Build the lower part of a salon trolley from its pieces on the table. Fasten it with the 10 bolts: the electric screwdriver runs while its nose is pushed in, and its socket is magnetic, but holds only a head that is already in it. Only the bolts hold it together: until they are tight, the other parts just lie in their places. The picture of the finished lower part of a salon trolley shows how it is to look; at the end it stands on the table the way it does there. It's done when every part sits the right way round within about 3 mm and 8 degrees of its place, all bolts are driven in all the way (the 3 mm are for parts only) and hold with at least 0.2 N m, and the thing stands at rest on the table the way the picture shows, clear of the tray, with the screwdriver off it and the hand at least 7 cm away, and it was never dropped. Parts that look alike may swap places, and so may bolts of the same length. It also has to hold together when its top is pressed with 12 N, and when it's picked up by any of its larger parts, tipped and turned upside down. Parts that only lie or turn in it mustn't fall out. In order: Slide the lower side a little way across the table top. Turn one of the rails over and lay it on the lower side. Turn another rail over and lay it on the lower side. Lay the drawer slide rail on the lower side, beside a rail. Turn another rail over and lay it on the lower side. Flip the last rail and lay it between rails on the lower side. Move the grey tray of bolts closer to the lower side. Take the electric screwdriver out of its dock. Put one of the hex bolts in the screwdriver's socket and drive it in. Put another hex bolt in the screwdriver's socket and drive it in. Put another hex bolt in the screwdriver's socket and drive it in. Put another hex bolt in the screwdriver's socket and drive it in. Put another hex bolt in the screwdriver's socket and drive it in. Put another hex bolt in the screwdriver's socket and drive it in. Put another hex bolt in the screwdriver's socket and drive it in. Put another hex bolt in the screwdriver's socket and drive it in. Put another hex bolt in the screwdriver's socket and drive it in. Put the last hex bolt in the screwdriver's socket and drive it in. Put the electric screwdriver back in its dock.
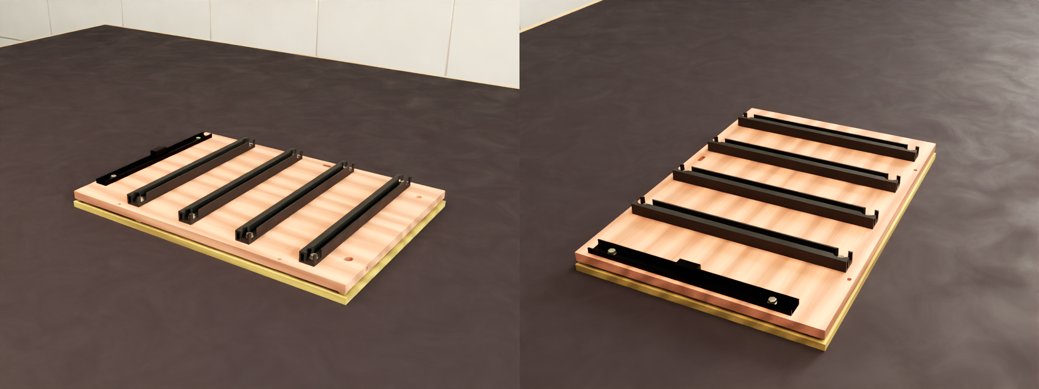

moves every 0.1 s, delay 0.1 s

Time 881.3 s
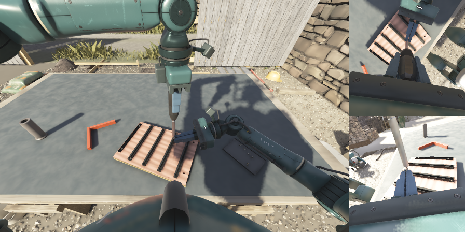C543 R496598324403521487486500599001e598590275 L496560325499600501520501402030e424508305 E500543

hold
R499498501500500503500
R498499501500500505500
R497500502499501507500
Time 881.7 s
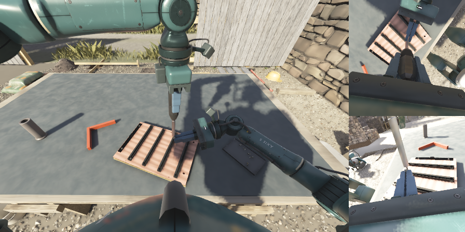C543 R496598325403518487486500599001e597591274 L496560325499600501520502402030e424507305 E500543

R497500502499501507500
R498500502499500506500
R498499501
R499499501500500502500
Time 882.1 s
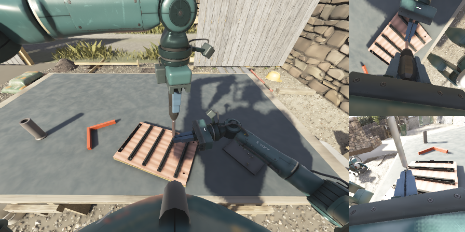C543 R495599325402512486486500599001e595593273 L496560325499600502520502402030e424508305 E500543

hold
hold
hold
hold
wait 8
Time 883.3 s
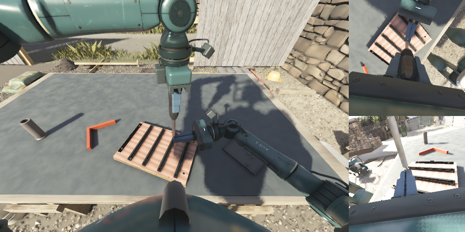C543 R495599325402511486486500599001e594594273 L496560325499600502520502402030e424508305 E500543

hold
hold
hold
hold
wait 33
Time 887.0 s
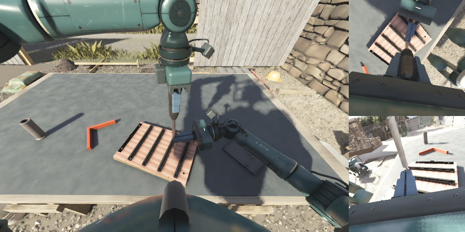C543 R495599325402511486486500599001e594594273 L496560325499600502520502402030e424508305 E500543

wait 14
L500503497
hold
L500504497
L500506497497499499500
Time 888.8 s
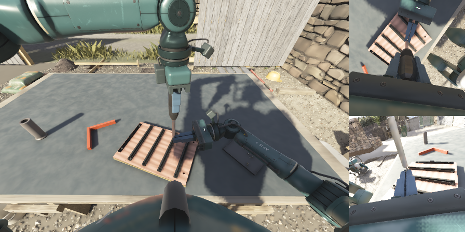C543 R495599325402511486486500599001e594594273 L496560325500600502520502402030e423508305 E500543

L500507497497493499500
L501507498497487499500
L501506498498484499500
L501505498498486499500
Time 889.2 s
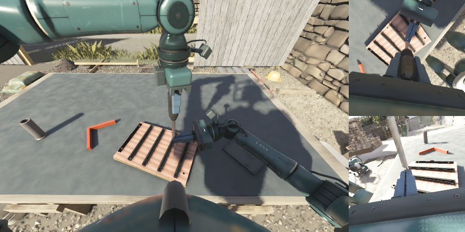C543 R495599325402511486486500599001e594594273 L496561325500600502532502405030e423507305 E500543

L500505498498498499500
L500505498497511499500e499504502
L500505497497518499500
R500499500 L499504497498519500500
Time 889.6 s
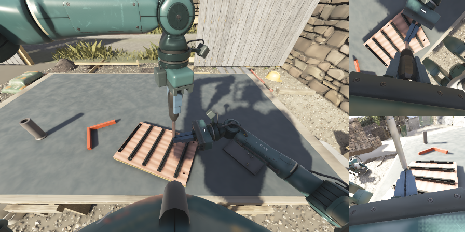C543 R495599325401511487487500599001e594594273 L496561325501600501530500405030e423508305 E500543

L499503498500519501500
L499503498500520501500
L498503499499520501500
L498503499499520501500
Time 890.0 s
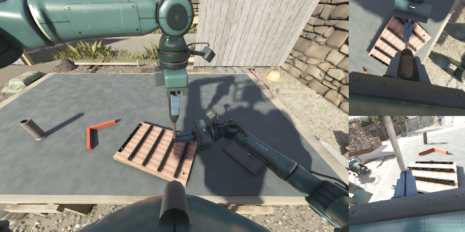C543 R495599325401511487487500599001e594594273 L496562324501600501507501400030e422510306 E500543

L498503499500520501500e500503501
L498503499500520501500
L498502499499519501500
L498503499499520501500
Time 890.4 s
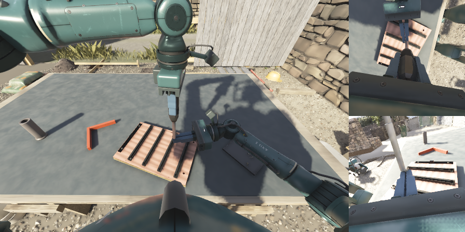C543 R495599325401511487487500599001e594594273 L496561324502600500479501402030e422511306 E500543

L498503499500520501500
L498503499500520501500
L498503499500520501500e501502501
L498503500500520502500
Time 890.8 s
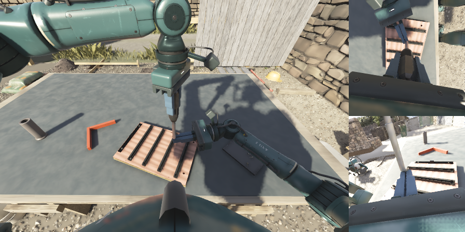C543 R495599325402511487487500599001e594594273 L496561324502600500453501412030e422514307 E500543

L498502499500519502500
L498502500500517502500
L498503499500505502500
L498504500499493502500
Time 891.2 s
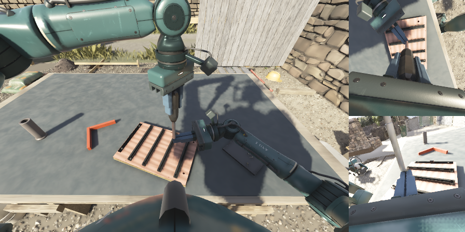C543 R495599325401511487487500599001e594594273 L495561324502600500430501429030e422515307 E500543

L498504499499492502500
hold
L498503499500499502500
hold
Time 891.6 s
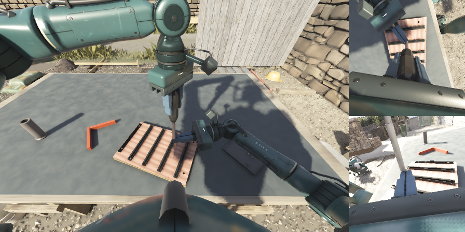C543 R495599325402511487487500599001e594594273 L495562324502600500436501423030e421515307 E500543

hold
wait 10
L499502500
L499501500
L499499499
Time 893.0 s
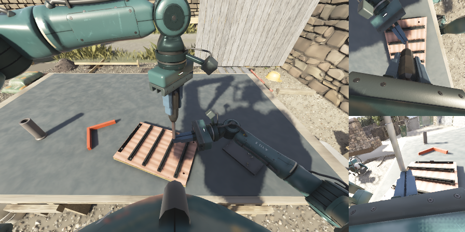C543 R495599325402511487487500599001e594594273 L495562324502600499437501423030e421515307 E500543

L498497499
L498497499
L499497500
hold
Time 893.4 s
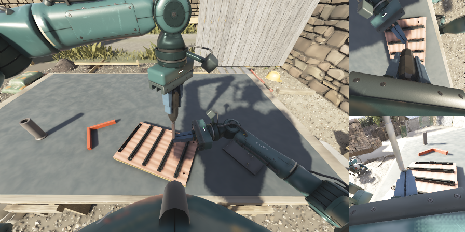C543 R495598326401510487487500599001e594594273 L495560324501600499437500423030e422514307 E500543

L500498500
hold
hold
hold
hold
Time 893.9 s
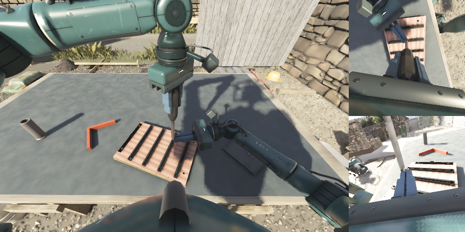C543 R495598325401510487487500599001e594594273 L495560324500600499437500423030e422514307 E500543

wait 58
L500499501
L501498502
L501498503
L501498503
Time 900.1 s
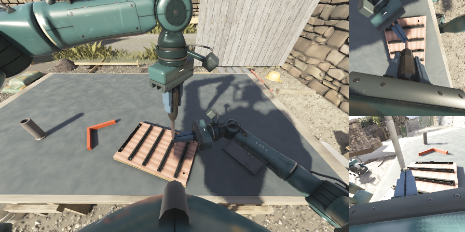C543 R495599325401511487487500599001e594594273 L495560325500600499437500423030e423514307 E500543

R500499500 L500500502
L500502500
L500503500
L500503500500501500500e499498500
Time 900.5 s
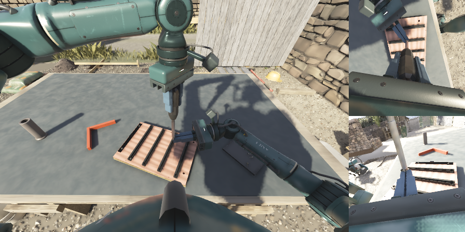C543 R495598325401510487487500599001e594594273 L495560325500600499437500423030e423514307 E500543

L500503500500506500500
L499502499500512500500
L499502499500516500500
L500501500500516500500
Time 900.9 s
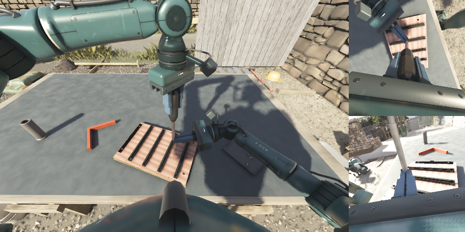C543 R495599325401511487487500599001e594594273 L495562325500600499428500430030e422515308 E500543

L500501500500504500500
L500501500500490500500
L500501500500482500500
L500501500500480500500e500495498
